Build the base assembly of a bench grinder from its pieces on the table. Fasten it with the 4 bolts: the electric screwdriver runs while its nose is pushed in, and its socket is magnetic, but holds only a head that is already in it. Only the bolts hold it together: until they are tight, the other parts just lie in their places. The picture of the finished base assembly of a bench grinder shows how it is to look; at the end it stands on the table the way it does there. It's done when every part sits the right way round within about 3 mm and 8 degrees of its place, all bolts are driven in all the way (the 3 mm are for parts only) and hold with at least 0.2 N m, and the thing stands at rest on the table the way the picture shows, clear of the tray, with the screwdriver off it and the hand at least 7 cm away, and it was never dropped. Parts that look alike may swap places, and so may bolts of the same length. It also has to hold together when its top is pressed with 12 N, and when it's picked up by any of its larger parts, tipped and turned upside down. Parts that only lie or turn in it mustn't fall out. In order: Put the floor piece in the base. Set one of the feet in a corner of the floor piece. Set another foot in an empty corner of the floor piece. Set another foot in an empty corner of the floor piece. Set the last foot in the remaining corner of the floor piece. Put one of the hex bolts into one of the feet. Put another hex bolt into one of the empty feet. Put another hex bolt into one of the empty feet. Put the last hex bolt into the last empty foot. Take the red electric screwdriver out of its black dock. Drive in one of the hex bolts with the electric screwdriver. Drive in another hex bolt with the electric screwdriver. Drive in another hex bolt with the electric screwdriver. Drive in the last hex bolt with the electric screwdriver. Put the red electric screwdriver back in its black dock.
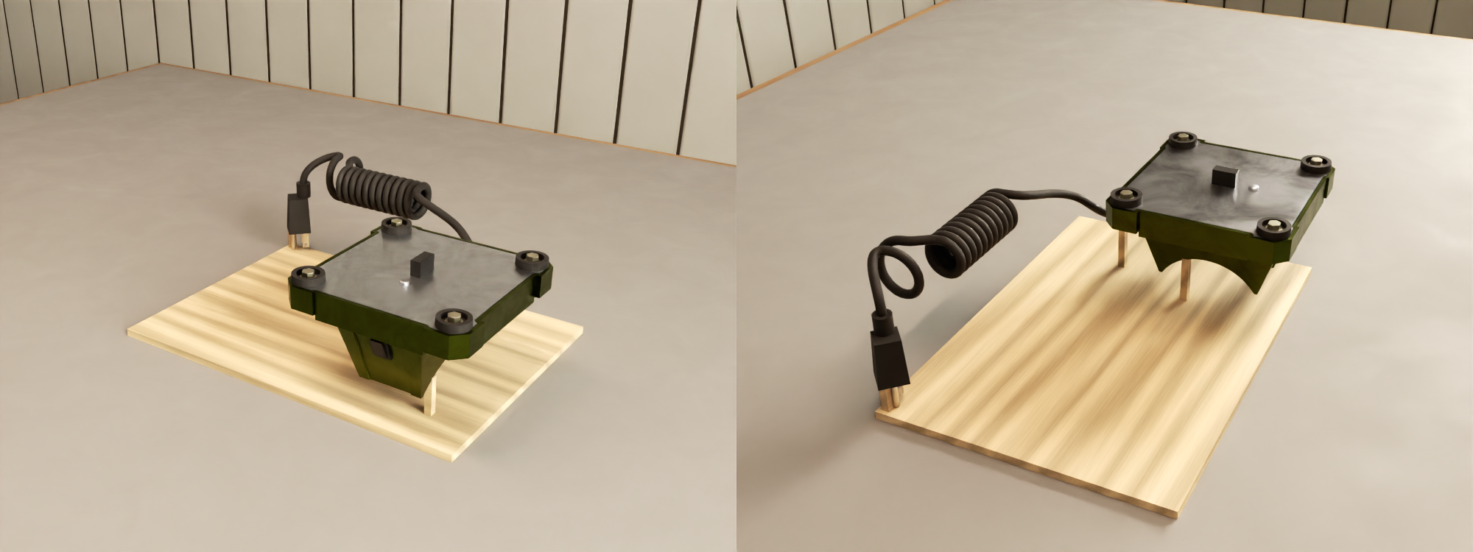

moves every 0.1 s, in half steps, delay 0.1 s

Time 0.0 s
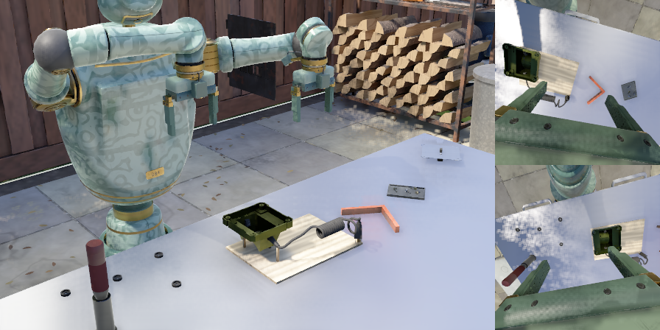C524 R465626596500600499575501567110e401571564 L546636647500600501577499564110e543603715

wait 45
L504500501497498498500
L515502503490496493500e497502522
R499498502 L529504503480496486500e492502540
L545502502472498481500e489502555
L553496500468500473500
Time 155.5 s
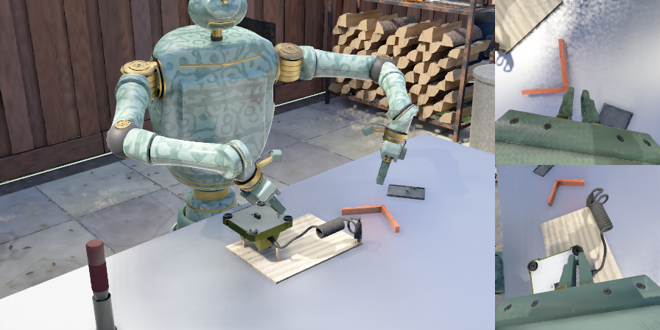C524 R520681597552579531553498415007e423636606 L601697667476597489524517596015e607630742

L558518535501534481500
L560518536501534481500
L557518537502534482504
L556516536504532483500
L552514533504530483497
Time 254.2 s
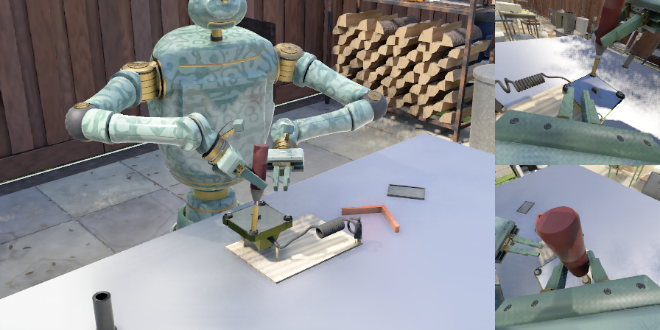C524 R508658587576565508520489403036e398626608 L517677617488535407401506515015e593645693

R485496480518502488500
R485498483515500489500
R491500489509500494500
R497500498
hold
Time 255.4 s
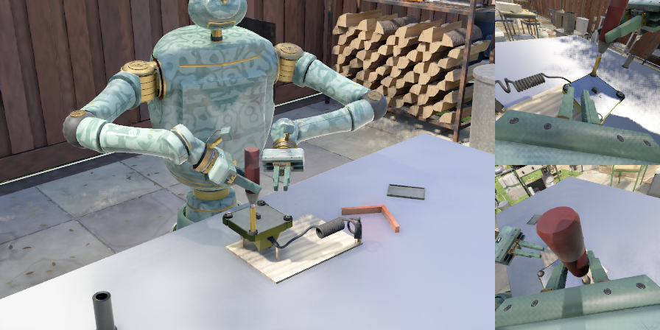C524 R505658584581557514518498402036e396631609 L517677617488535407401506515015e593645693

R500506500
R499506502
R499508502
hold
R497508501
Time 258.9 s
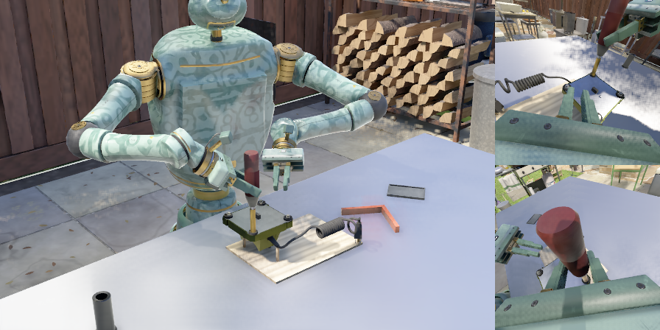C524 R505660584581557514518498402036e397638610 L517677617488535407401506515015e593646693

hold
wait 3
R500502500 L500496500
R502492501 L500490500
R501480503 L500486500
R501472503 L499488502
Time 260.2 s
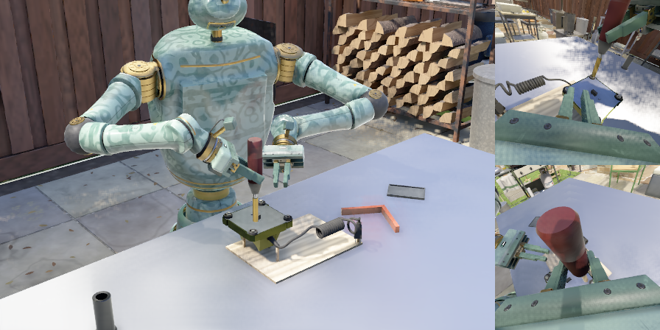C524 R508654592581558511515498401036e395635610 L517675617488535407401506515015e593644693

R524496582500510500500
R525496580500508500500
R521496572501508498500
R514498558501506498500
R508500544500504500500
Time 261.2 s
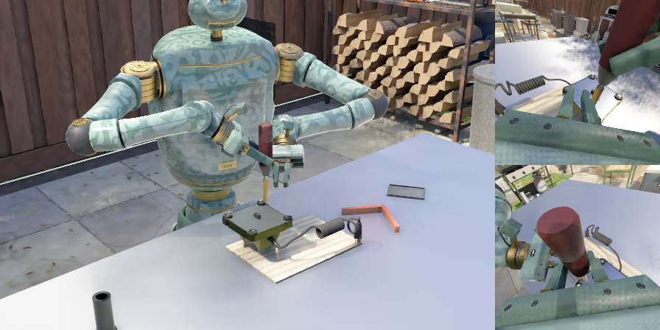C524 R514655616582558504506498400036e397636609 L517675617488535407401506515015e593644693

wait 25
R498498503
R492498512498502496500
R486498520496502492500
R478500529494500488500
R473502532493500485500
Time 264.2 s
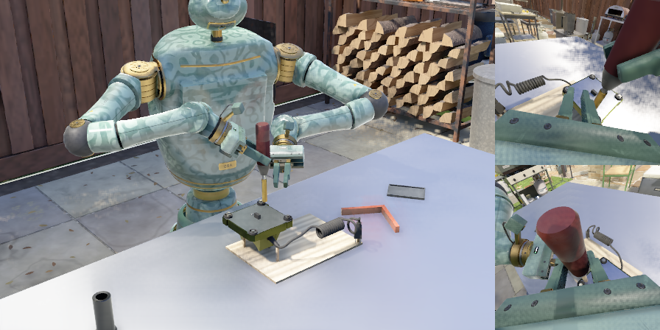C524 R512655619584554501505495400036e393638611 L517675617488535407401506515015e593644693

R476504527494500488500
R484508520497498493500
R490508510498498496500
R493506507498500496500
R491508506497500493500
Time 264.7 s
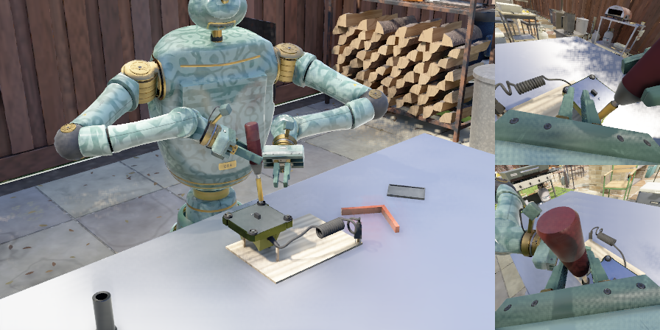C524 R507657624588547500505490401036e387641615 L517675617488535407401506515015e593644693

R487510508497500493500
R487508508498500496500
R491508506498500499500
hold
hold
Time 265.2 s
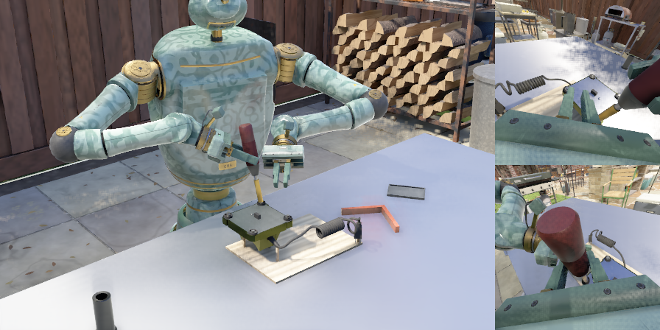C524 R505658625591542498504486401036e383644618 L517675617488535407401506515015e593644693

R503502499504500508500e510488490
R509502497508500513500
R518502491510500517500
R522502489512502521500
R524500490511502520500
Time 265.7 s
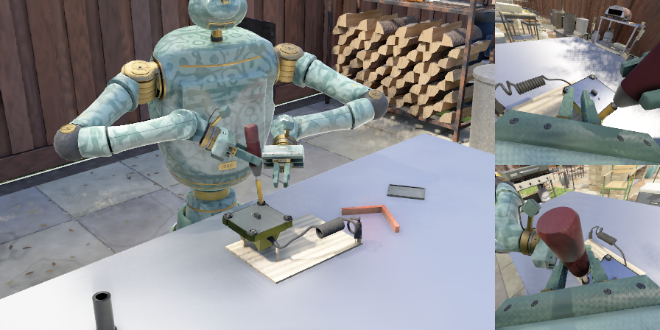C524 R510658623585553501505494400036e389640613 L517675617488535407401506515015e593644693

R520500492510500517500
R512500496
hold
hold
hold
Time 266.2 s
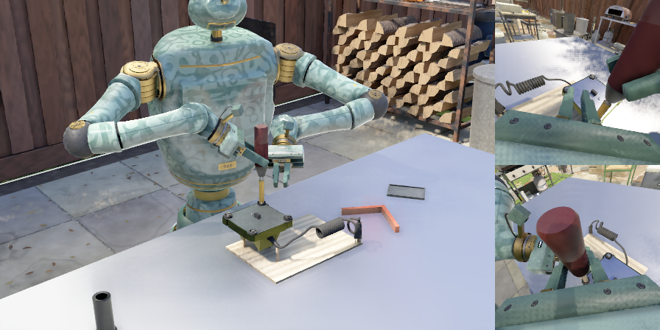C524 R512658622582558503505497400036e394638610 L517675617488535407401506515015e593644693

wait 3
R501502503
R501506503
hold
R502504501
R501504503502500501500
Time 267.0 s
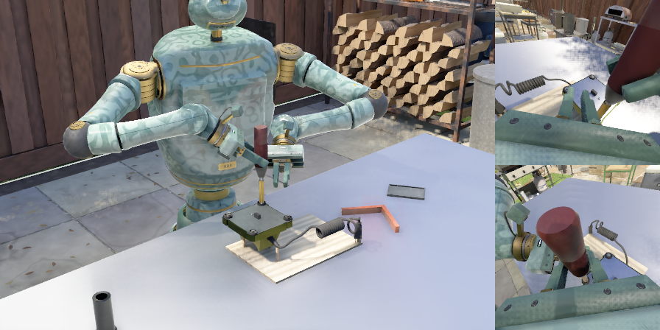C524 R512658622582557503505497400036e394638611 L517675617488535407401506515015e593644693

R501506503
hold
R499506502
R500506500
hold
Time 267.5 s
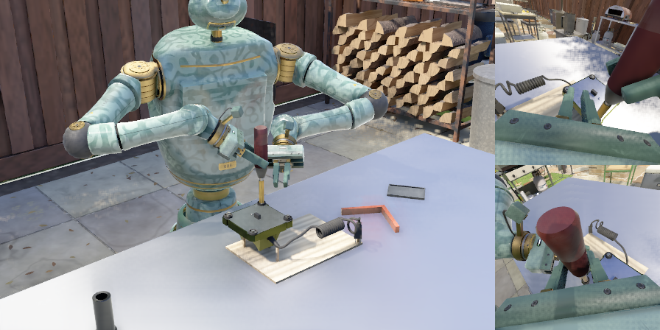C524 R511659622582557503505497400036e394639611 L517675617488535407401506515015e593644693

R502506501
hold
R502506501
hold
R501506503
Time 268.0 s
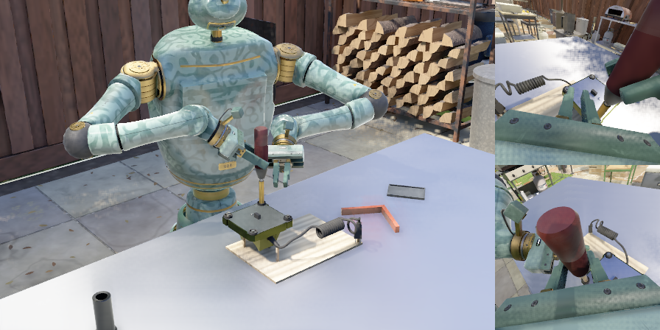C524 R512659622582558503505497400036e394639611 L517675617488535407401506515015e593644693

R501506503
hold
R502506501
hold
R502506501
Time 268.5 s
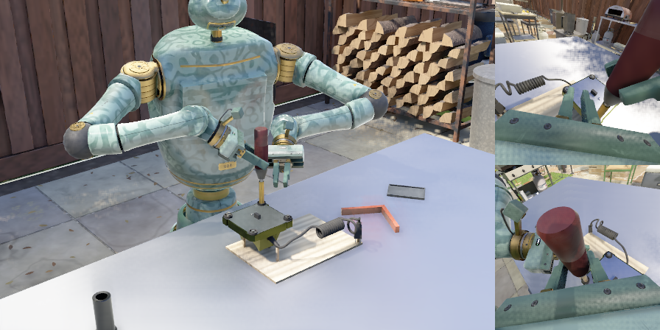C524 R512660622582558503505497400036e394639611 L517675617488535407401506515015e593644693

hold
R501506503
R501508503
hold
R502506501
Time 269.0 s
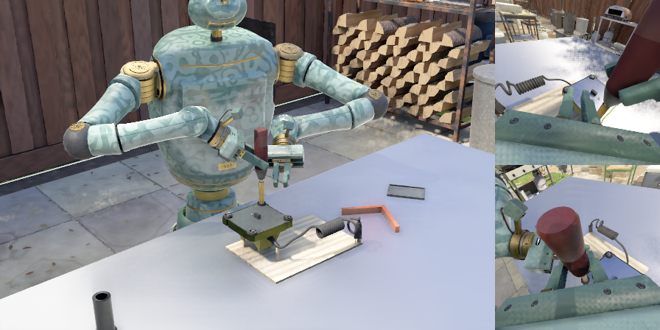C524 R512660622582557503506497400036e394639611 L517675617488535407401506515015e593644693

hold
hold
R501508503
R501508503
hold
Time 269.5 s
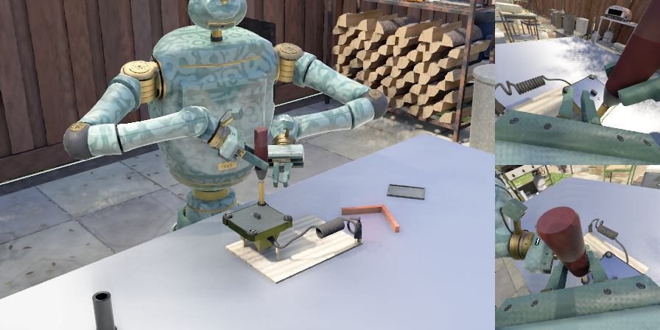C524 R512660622582557503505497400036e394639611 L517675617488535407401506515015e593644693

hold
hold
Re515588525
hold
R500508500
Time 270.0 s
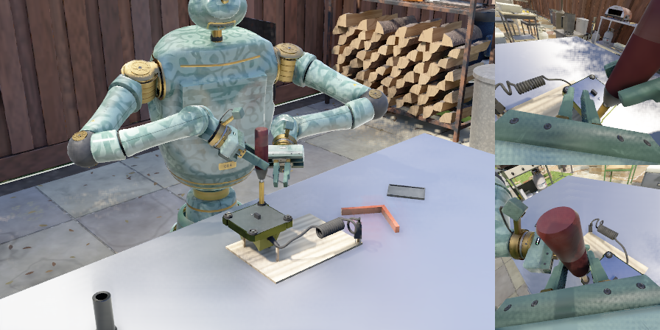C524 R512660622582558502506496400036e396649614 L517675617488535407401506515015e593644693

hold
hold
hold
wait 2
R502502501
R502492501
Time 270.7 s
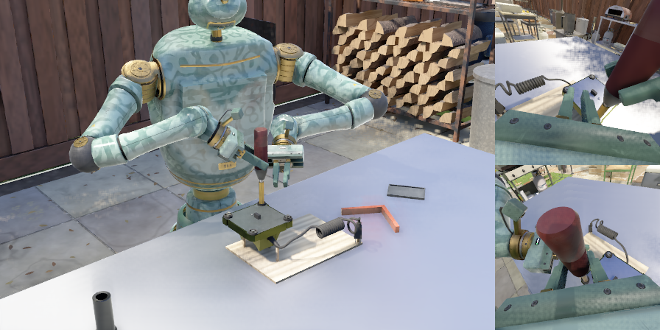C524 R511660622582557503505497400036e396650614 L517675617488535407401506515015e593644693

R502480501
R502472501
R506466495
R512474482499502497500
R526482462499506497500
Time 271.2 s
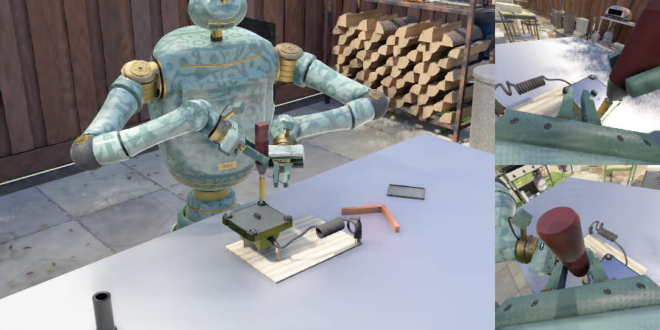C524 R513655621581558503505498400036e399647612 L517675617488535407401506515015e593644693

R537488443500508500500
R548494431500510500500
R552496421498512499500
R549496425498510499500
R540496435498508499500
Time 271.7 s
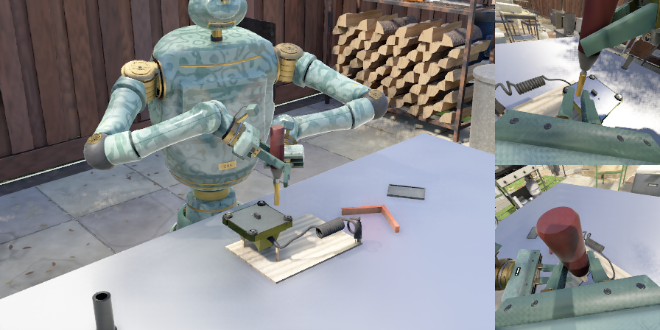C524 R524653604582558497497498400036e411645609 L517675617488535407401506515015e593644693

R530496450498508499500
R523498463498508499500
R514500480
R503502499
R497502508
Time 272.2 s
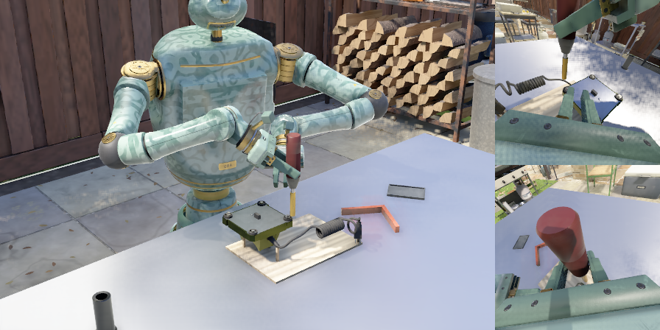C524 R531654593581558492492498400036e416645608 L517675617488535407401506515015e593644693

hold
hold
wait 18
R498498503
R495500514496500502500
R493502524492502502500
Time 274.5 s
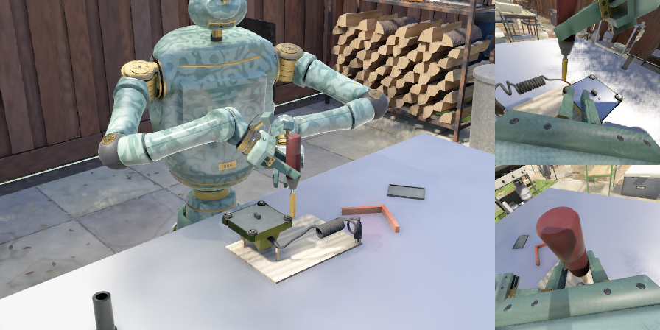C524 R531654594581558492492497400036e416645608 L517675617488535407401506515015e593644693

R492502536488502504500
R493504539487500505500
R496506531489498505500
R496508519493498503500
R499510512494500501500
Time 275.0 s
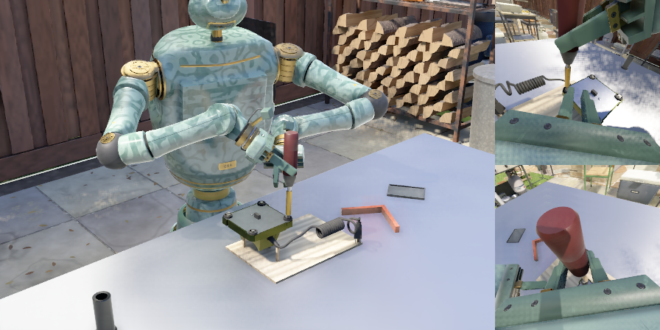C524 R529656602579560486492487401036e415645608 L517675617488535407401506515015e593644693

R500508510494500501500
R503510514493500503500
R504510515495500504500
R504510512495500504500
R502510511498500503500
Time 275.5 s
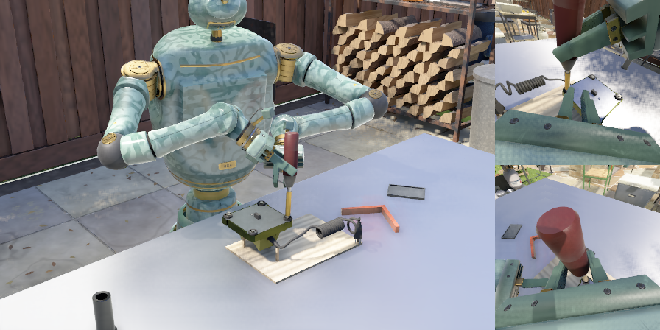C524 R530658605578560481492480402036e416645608 L517675617488535407401506515015e593644693

R502510508
R499504504
R497504498508500498500
R495502489514500497500
R492500483518500495500
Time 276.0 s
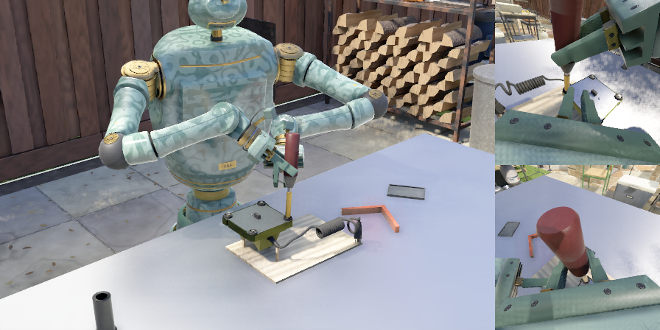C524 R530659605578560482492480402036e416646608 L517675617488535407401506515015e593644693

R489498478522500493500
R488500475522500493500
R490502479518500495500
R495502489510500500500
hold
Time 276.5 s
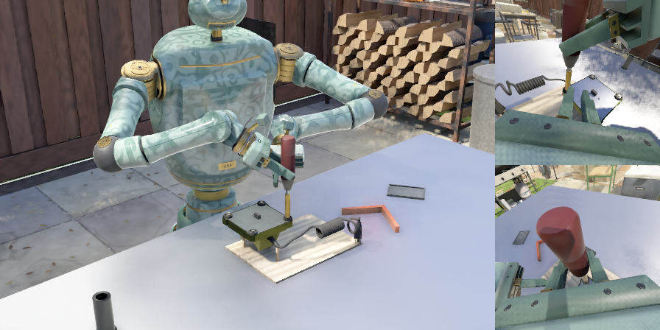C524 R528658600582557492492497400036e412648609 L517675617488535407401506515015e593644693

hold
hold
L499500502
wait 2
R497506501
R497508501
